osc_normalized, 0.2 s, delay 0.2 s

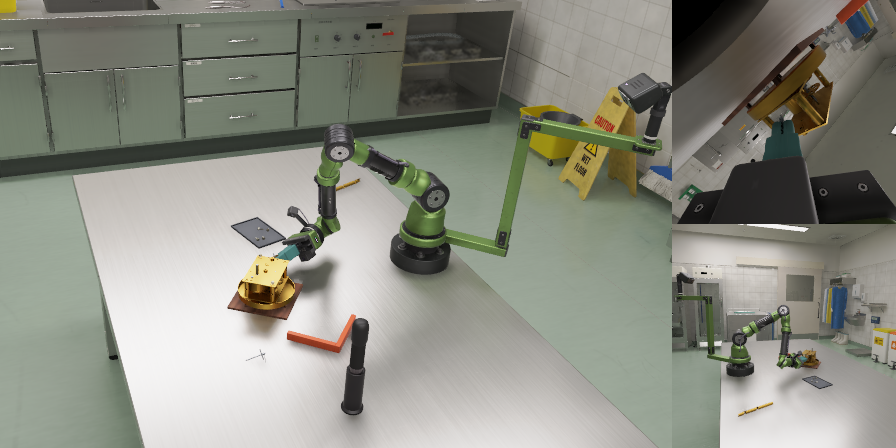R 280 -313 60, 96 -26 -10, 27 81 52, 1. Camera 1715 333 1079, -82 -28 -50, -36 93 7

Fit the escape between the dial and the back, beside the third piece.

[0.000, 0.000, 0.000, 0.000, 0.000, 0.000, 0.99]
